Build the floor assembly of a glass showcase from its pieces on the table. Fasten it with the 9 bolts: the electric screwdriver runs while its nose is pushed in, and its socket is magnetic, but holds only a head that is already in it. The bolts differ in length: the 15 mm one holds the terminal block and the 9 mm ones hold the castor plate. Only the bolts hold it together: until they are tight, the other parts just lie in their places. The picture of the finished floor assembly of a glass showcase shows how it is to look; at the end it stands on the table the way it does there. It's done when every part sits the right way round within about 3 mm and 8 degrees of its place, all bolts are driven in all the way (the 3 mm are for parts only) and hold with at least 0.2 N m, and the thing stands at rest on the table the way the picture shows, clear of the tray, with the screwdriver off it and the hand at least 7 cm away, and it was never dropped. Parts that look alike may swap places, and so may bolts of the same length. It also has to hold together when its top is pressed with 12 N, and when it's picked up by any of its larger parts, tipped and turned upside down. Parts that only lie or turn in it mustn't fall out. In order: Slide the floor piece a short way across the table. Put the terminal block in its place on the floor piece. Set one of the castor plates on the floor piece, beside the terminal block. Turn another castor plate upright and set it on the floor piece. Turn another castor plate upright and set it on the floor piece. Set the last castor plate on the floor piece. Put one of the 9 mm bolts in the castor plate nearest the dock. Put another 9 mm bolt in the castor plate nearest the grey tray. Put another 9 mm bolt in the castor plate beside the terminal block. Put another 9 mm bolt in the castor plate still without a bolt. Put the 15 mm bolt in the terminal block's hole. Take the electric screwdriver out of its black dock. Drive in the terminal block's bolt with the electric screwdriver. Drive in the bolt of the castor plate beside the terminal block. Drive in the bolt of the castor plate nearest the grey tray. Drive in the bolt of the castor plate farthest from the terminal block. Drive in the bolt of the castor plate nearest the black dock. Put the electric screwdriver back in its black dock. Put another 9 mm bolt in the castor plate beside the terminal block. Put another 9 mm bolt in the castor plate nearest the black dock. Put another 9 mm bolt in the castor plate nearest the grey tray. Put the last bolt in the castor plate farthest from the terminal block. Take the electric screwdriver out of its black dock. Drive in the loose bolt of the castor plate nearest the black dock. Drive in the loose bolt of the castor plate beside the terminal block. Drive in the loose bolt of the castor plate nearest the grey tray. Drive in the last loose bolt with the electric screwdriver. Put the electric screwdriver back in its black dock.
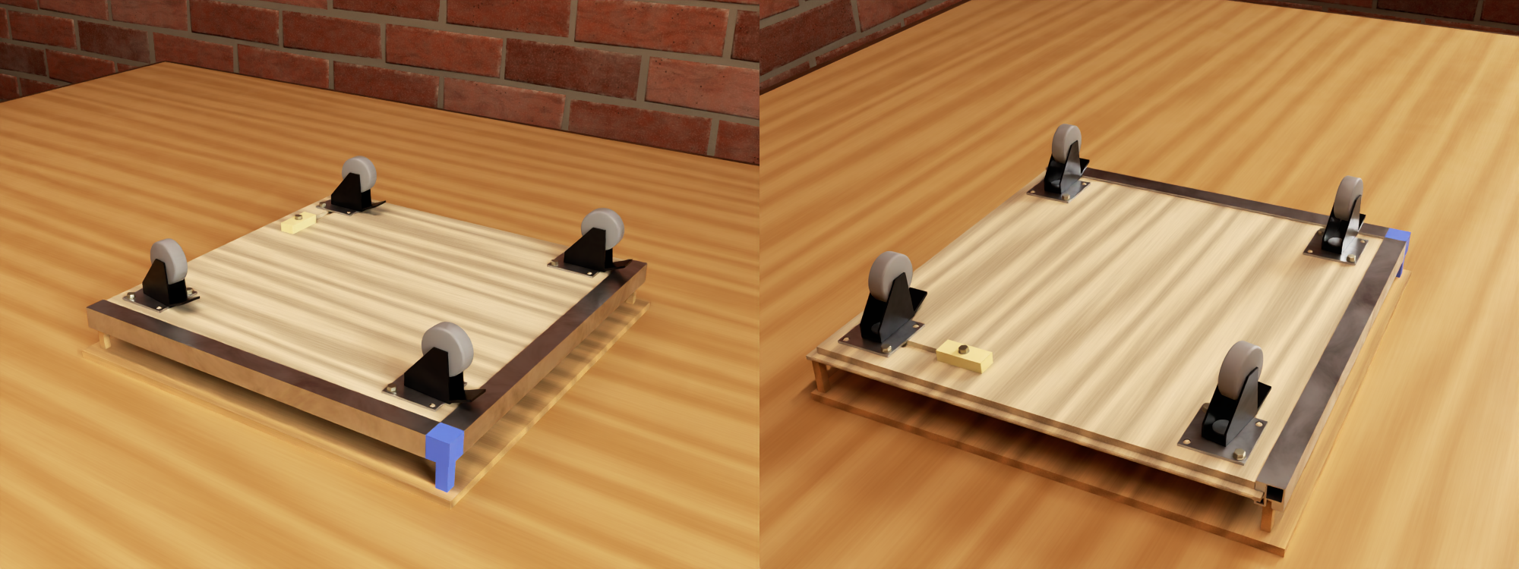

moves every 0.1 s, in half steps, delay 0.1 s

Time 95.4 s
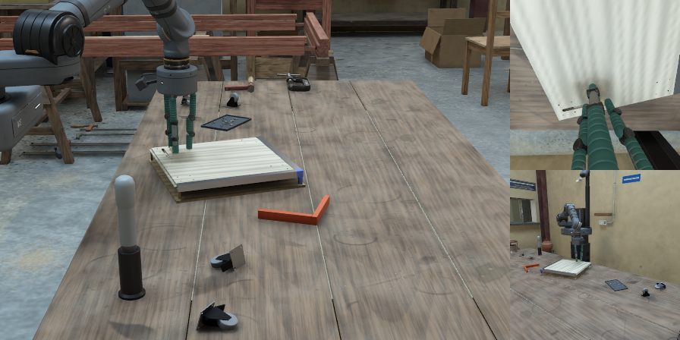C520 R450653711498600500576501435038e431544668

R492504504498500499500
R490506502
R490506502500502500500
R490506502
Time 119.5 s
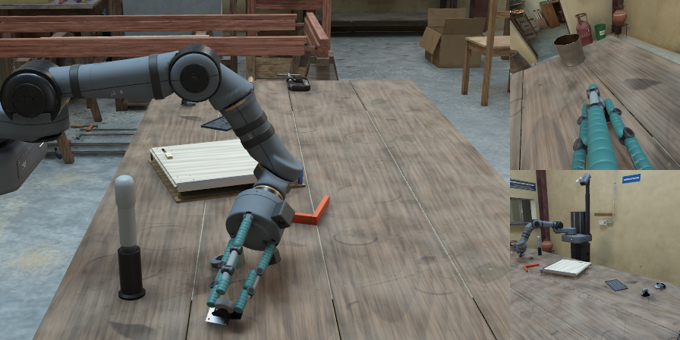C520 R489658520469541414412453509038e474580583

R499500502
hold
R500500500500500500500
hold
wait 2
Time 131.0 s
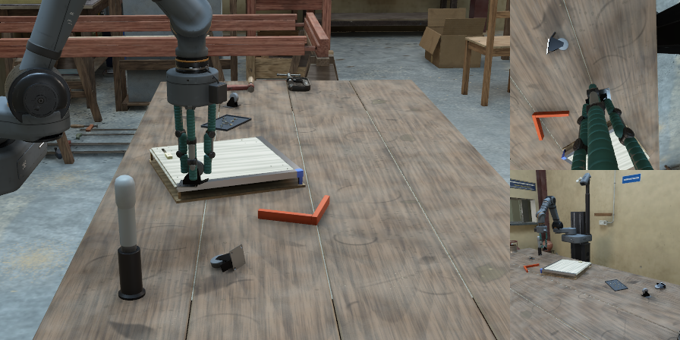C520 R469633610499600499411499454037e427522593

R477500598502492501500
R479500599500490500500
R480500597500490500500
R480500597503490500500
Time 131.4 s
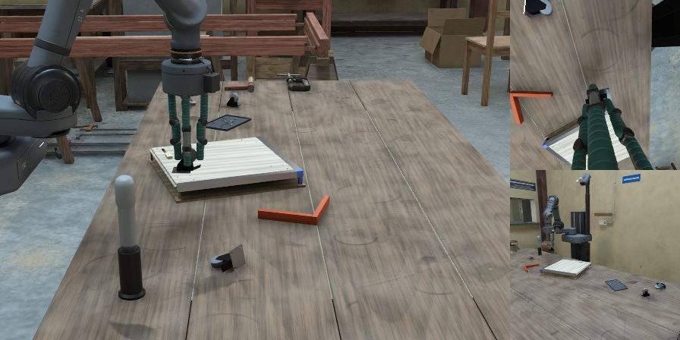C520 R464633632499600499415499448037e427522606

R480500597503490500500
R481498596500490500500
R479498596500490500500
R479498599503490500500
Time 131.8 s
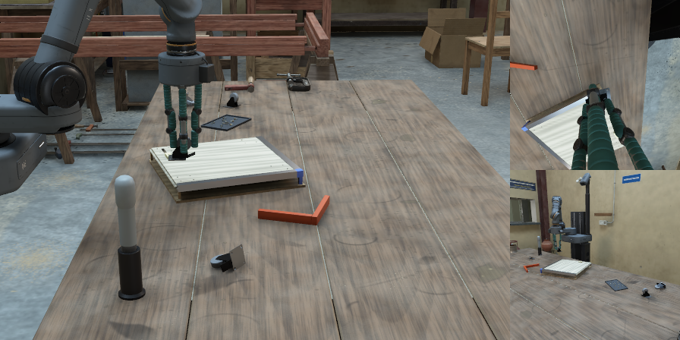C520 R459633653499600499419498442037e427525620

R478498600503490500500
R479498599502490501500e498524563
R480498597501490498500
R480500597501490498500
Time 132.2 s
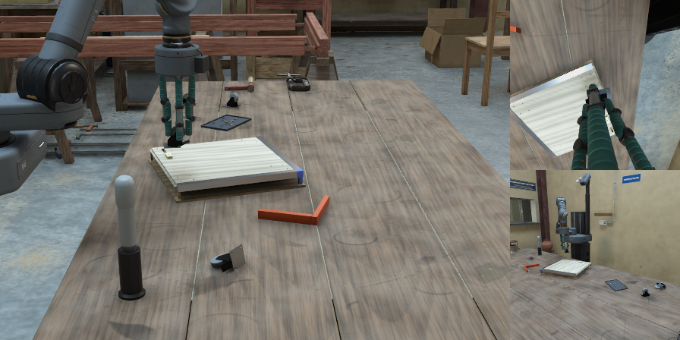C520 R454633675498600499424498436037e427529634

R480500597501492498500
R480500597503492500500
R481498596503490500500
R481500593501490498500
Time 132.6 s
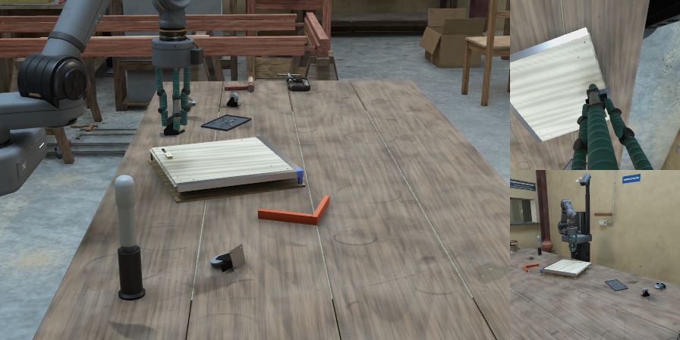C520 R450633694499600499428498431037e425535650

R479504589501490498500
R481514577501492498500
R486524561503494500500
R493534541503496500500
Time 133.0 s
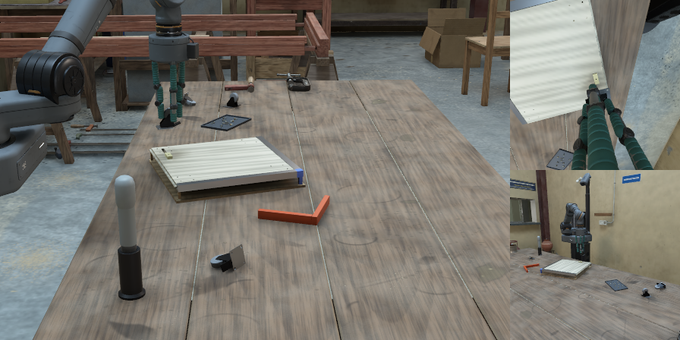C520 R446634714499600499433498426037e422543666

R497542523
R498542512
R499536504
R501526498
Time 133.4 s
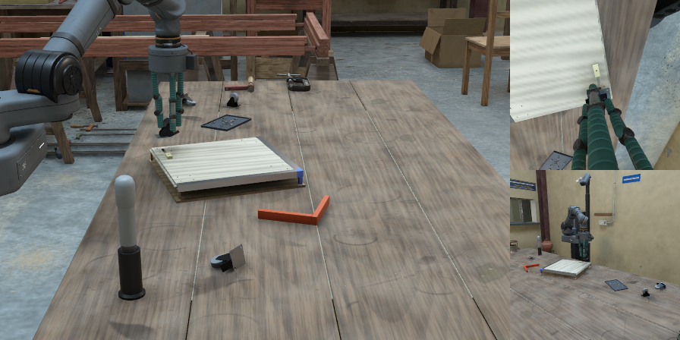C520 R444643722499600499435499424037e422550672

R501516498
R498508499
hold
hold
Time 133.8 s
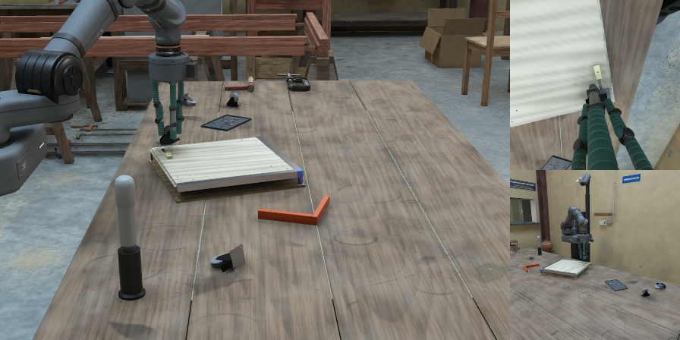C520 R444647722499600500435499424037e423551672

hold
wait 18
R500502503500498500500
R499506504
R499508507498500499500
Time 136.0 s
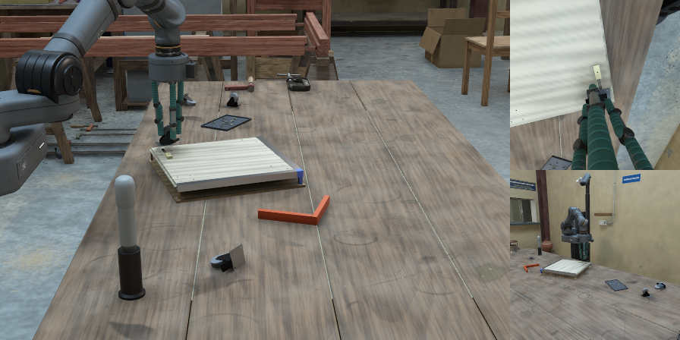C520 R444647722499600500435499424037e423551673

R499508507498500499500
R499508507498498499500
R501508506
R500510503
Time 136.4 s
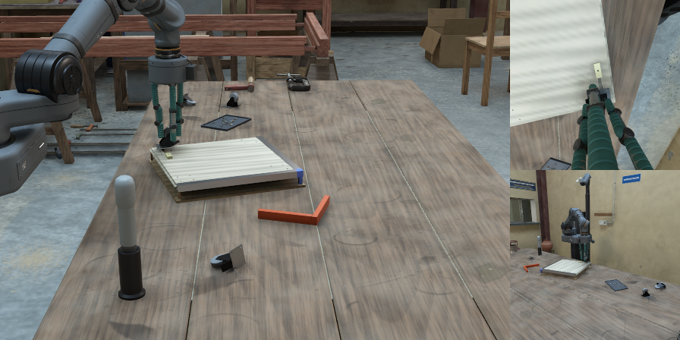C520 R444649724500600498436499423037e422553675

R500510500
R500508497
R500506500
R500504500
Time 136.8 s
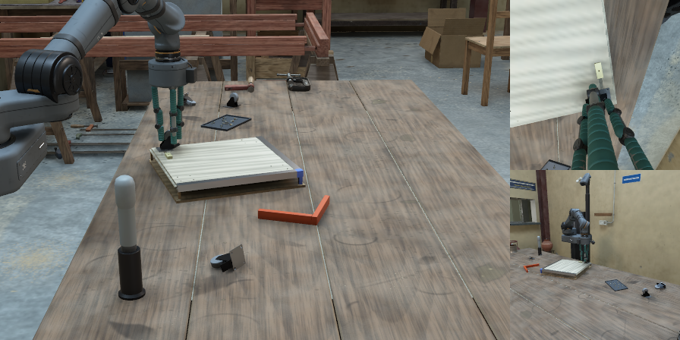C520 R444651724500600498436499423037e423554675

R500506500
hold
R500500500
hold
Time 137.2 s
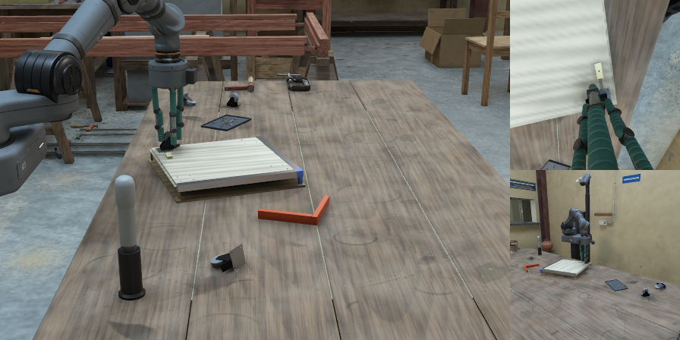C520 R444652724500600499436499423037e423555675

hold
hold
hold
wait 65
R500500500500500500514
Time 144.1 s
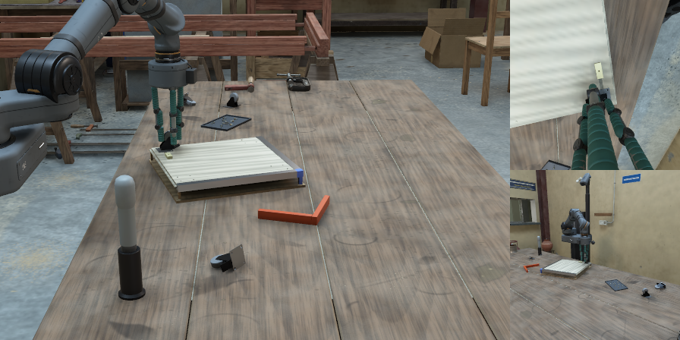C520 R444652724500600498436499423037e423555675

R500500500500500500512
hold
hold
hold
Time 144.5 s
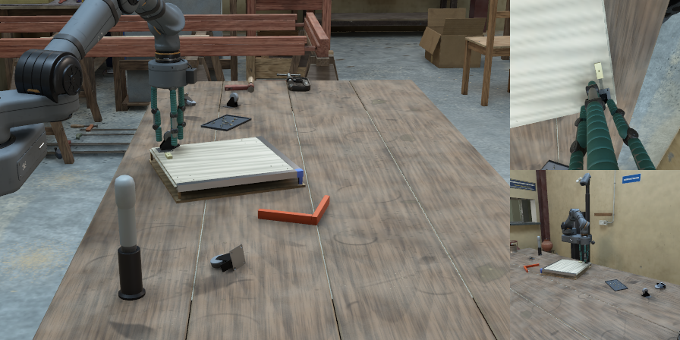C520 R444652724500600498436499423050e423555675

hold
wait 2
R500496500
R502488501
R502476501
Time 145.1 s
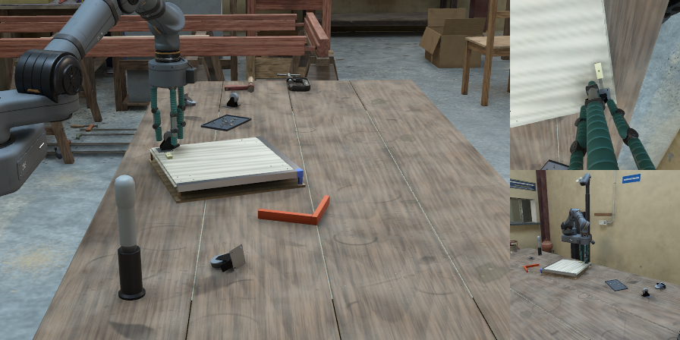C520 R444651724500600498436499423050e422554675

R498464499
R498458499
R500458500
R502462501
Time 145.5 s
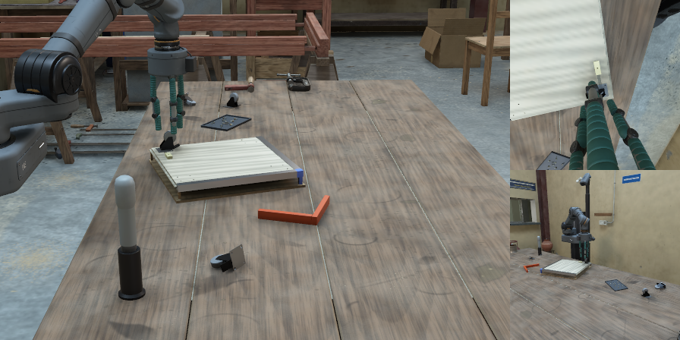C520 R444644724500600499436499423050e422551674

R502470501
R499482502
hold
R500500500
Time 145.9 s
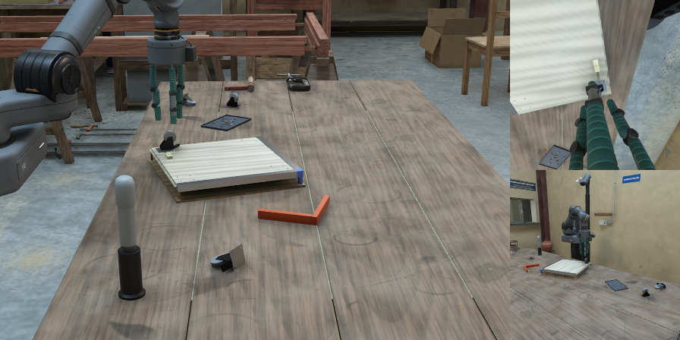C520 R444637724500600499436499423050e421549673

hold
hold
B500502500
B500510500
B500522500
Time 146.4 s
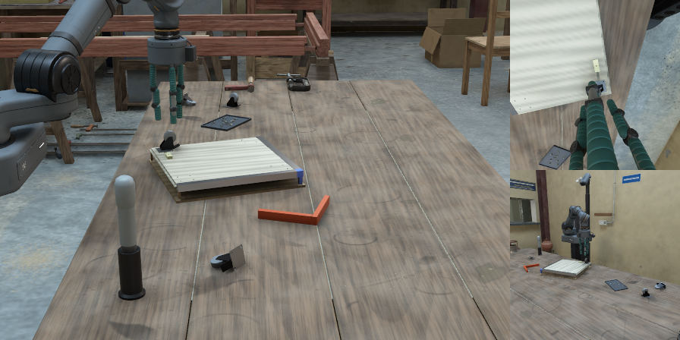C520 R444637725500600499436499423050e421549674

B500535500
B500546500
B500554500
B500559500
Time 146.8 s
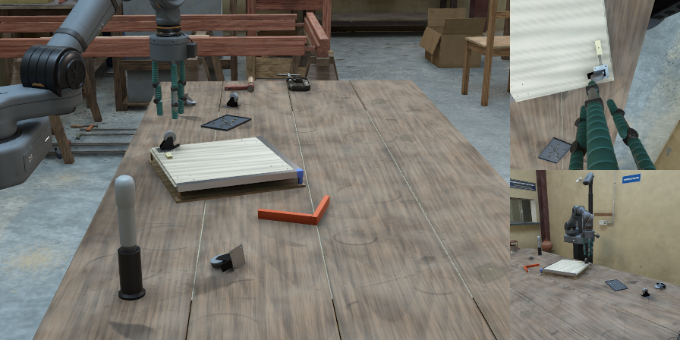C520 R444637736500600499436499423050e421549687

B500561500
B500561499
B500557499
B500551500
